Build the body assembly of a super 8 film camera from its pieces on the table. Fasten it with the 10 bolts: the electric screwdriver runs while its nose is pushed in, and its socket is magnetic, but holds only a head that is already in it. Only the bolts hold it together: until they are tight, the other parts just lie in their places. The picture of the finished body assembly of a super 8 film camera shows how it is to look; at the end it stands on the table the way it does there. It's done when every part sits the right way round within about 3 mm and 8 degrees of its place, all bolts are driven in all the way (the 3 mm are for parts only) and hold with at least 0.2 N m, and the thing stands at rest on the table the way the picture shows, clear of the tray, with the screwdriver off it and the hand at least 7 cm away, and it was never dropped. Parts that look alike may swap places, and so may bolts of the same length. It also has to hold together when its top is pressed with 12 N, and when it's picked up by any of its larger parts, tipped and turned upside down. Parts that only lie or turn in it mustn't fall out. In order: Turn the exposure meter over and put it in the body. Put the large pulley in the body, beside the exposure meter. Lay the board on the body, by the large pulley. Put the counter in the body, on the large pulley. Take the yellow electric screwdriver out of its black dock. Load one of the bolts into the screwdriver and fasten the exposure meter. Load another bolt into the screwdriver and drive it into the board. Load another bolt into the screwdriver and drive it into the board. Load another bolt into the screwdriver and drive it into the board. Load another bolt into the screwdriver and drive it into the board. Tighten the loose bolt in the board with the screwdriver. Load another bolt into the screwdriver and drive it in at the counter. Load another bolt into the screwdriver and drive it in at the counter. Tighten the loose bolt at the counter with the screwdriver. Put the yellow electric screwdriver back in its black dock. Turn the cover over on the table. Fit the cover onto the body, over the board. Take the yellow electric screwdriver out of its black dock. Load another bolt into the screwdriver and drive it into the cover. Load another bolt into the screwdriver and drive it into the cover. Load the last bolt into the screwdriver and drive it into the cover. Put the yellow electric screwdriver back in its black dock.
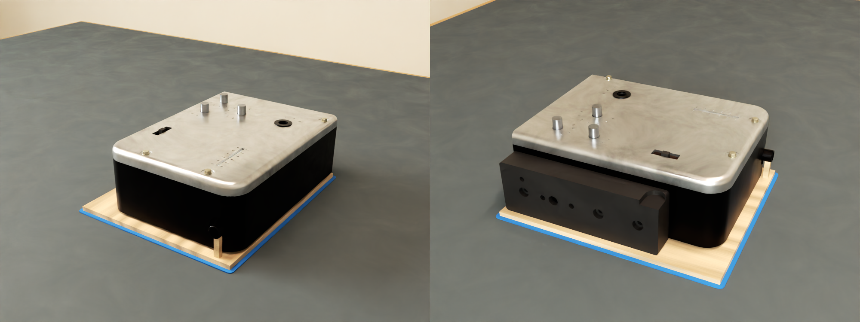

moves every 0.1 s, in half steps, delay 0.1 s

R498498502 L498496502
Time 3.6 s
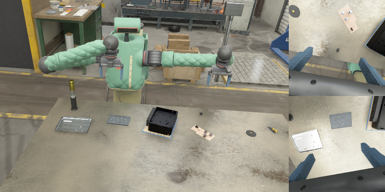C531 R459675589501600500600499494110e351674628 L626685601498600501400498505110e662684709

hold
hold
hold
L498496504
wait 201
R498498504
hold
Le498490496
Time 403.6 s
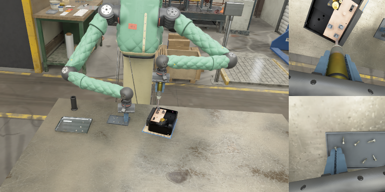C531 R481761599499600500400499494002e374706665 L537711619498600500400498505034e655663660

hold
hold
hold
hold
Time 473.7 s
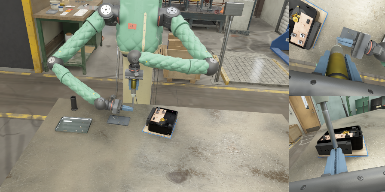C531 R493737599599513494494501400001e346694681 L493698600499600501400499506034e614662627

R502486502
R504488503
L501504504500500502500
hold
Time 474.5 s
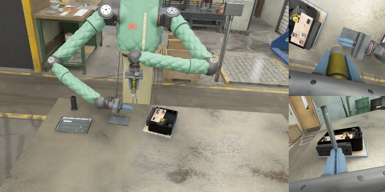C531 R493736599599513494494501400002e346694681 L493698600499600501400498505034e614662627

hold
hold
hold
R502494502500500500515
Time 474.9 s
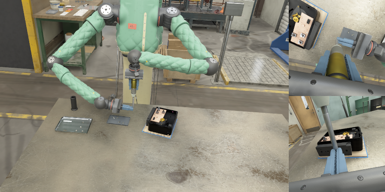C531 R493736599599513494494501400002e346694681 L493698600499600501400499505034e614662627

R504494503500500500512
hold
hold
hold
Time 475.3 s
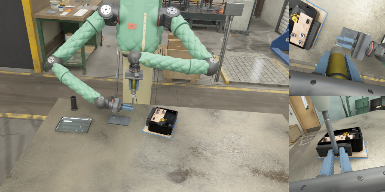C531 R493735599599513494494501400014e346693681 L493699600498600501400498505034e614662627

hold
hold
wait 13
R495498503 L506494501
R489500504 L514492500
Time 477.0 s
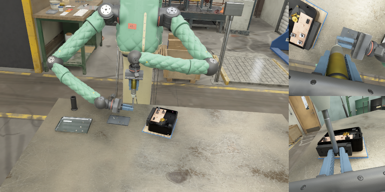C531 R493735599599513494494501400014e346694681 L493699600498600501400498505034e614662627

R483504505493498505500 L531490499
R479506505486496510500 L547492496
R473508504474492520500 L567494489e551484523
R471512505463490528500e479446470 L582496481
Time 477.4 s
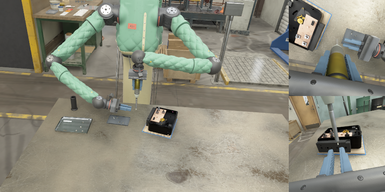C531 R489737600598517495496494400014e343692682 L501698599498600501400498505034e619661630

R471514503455486537500 L595494479
R473518504450480542500 L605496481
R475518504448474546500 L613496480
R475520506448470546500 L611498480
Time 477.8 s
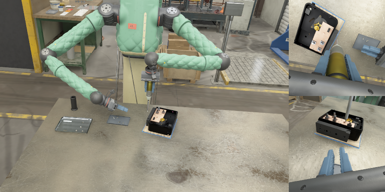C531 R483741600591542496514462408014e338677675 L521698594498600501400498505034e635657638

R475518506450466546500 L607500479
R474518508454462547500 L597506480e555480546
R473516506458458546500 L580510481
R471516505460456544500 L563516486
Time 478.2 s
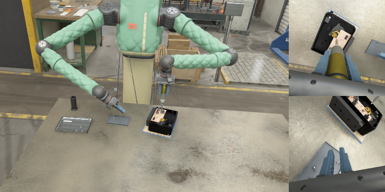C531 R478745602573568498550444434014e337660664 L543700589498600501400498506034e650653650

R471518505464452545500 L542520493
R471516503468450545500e536458445 L521520497
R471516505472448546500 L506516501
R471516505476446545500 L502508502
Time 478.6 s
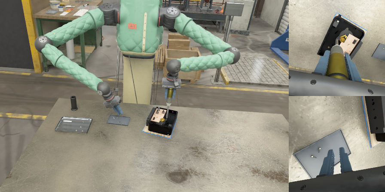C531 R472749602548588499584453473014e341649655 L550705587498600501400498505034e656652656

R470516507483442544500 L497500504
R468516507487442542500e554464442
R470516507489446541500
R475514506494452536500 L500494502
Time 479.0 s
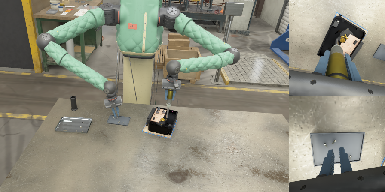C531 R465753603519598500597481516014e349641644 L550706587498600501400498505034e656653657

R481510505498464526500
R485506504499476518500
R491502505498488510500
R497500504499496504500
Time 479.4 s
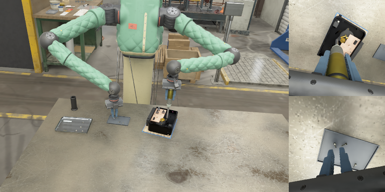C531 R462756603502600500592498539014e356636637 L551706587498600501400498505034e656653657

hold
hold
hold
hold
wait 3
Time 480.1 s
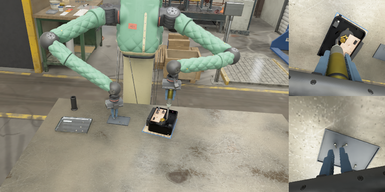C531 R462756604501600500592499539014e357636637 L551706587498600501400498505034e656653657

hold
hold
hold
hold
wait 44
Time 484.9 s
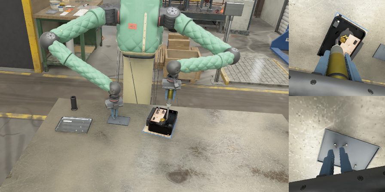C531 R462756604501600500592499539014e357636637 L551706587498600501400498505034e656653657

hold
hold
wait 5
R498498502500500500496
R498502502500498500500 L496496501
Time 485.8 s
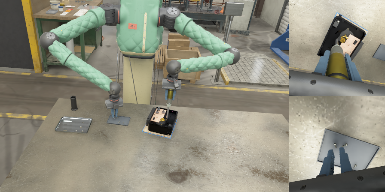C531 R462756604501600500592499539014e357636637 L551706587498600501400498505034e656653657

R500506502500494500495 L494498501
R499512504500492500500 L493502503
R499516504500492500500 L495502503
R497516504500494500500 L496500501
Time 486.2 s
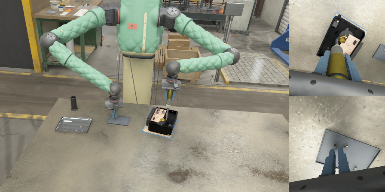C531 R462758604501600501590499543008e358637636 L550707587498600501400498505034e655654656

R498510502 L498500502
R500506502498498500500
R500504502 L498500502
hold
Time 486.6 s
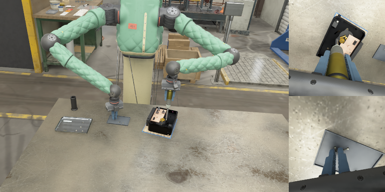C531 R462760604501600500589499546008e359639636 L550708587498600501400498505034e655654656

R498502502
R498502502500500500492
hold
hold
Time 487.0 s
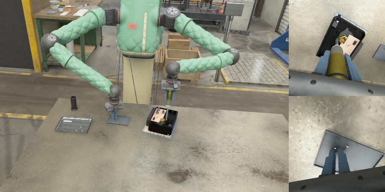C531 R462761604501600500589499546008e359639636 L550708587498600501400498505034e655654656

hold
hold
hold
hold
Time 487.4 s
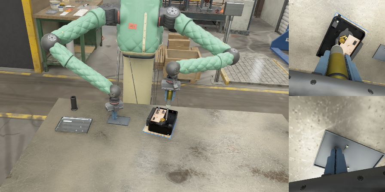C531 R462761604501600500589499546001e359639636 L550708587498600501400498505034e655654656

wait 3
L498498502
L497494504
L497492504
L499492504
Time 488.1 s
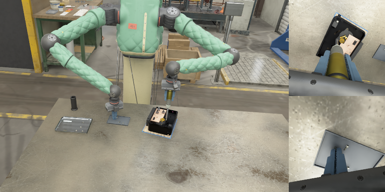C531 R462761604501600500589499546002e359639636 L550708587498600501400498505034e655654656

hold
L497496504
L497498504
L497500504
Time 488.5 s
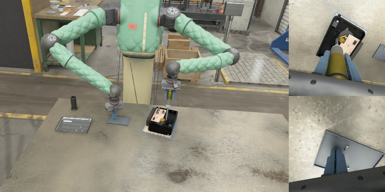C531 R462761604501600500589499546002e359639636 L550708587498600501400498505034e655654656

hold
L496496501
hold
hold
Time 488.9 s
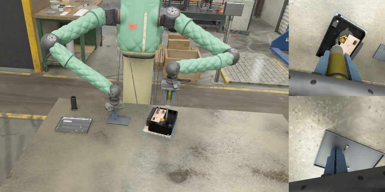C531 R462761604501600500589499546002e359639636 L549708587498600501400498505034e655654656

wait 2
L500496502
L500498502
L500500502
L500502502
hold
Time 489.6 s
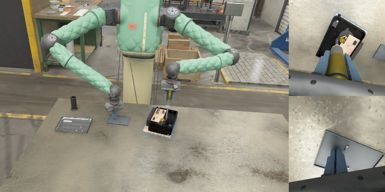C531 R462761604501600500589499546002e359639636 L550709587498600501400498505034e655654656

L500498502
hold
hold
hold
hold
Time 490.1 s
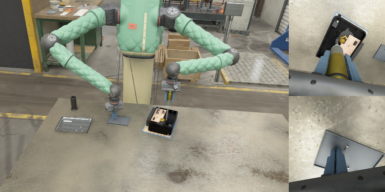C531 R462761604501600500589499546002e359639636 L550709587498600501400498505034e655655656

hold
L498500502
L498502502
L500504502
hold
L500504502
hold
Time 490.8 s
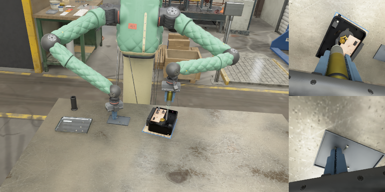C531 R462761604501600500589499546002e359639636 L550710587498600501400497505034e655655657

hold
L500504502
hold
L499504504
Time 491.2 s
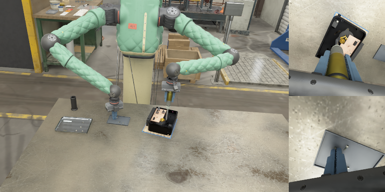C531 R462761604501600500589499546002e359639636 L550710587497600501400497505034e655655657

L500504502
hold
L500504502
hold
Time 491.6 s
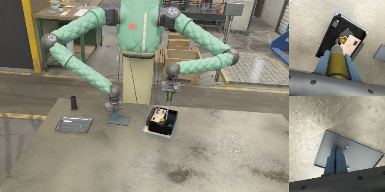C531 R462761604501600500589499546002e359639636 L550710587498600502400498505034e655655657

hold
L498504502
hold
hold
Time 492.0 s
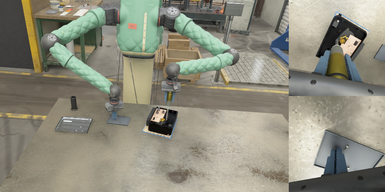C531 R462761604501600500589499546002e359639636 L550710587499600501400498505034e655655656

L498504502
L498502502
L500498502
L498496502
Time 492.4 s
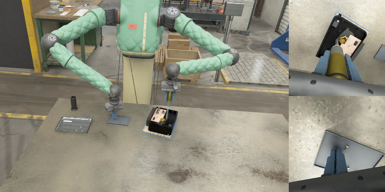C531 R462761604501600500589499546002e359639636 L550710587498600501400498505034e655655656

L498496502
hold
L498498502
hold
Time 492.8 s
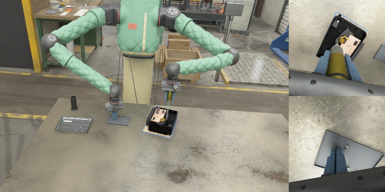C531 R462761604501600500589499546002e359639636 L550710587498600501400498505034e655655656

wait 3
L498498500
L496496499
hold
L495496503
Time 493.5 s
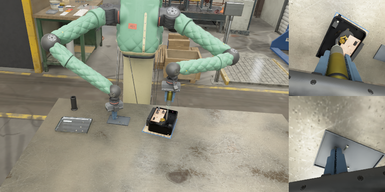C531 R462761604501600500589499546002e359639636 L550710587498600501400498505034e655655656

hold
hold
L497496504
L499496506
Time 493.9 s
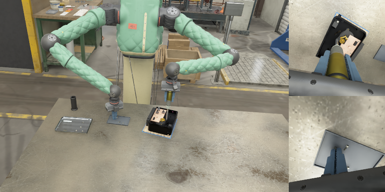C531 R462761604501600500589499546002e359639636 L550710587499600501400499505034e655655656

hold
L500496502
hold
L500496500
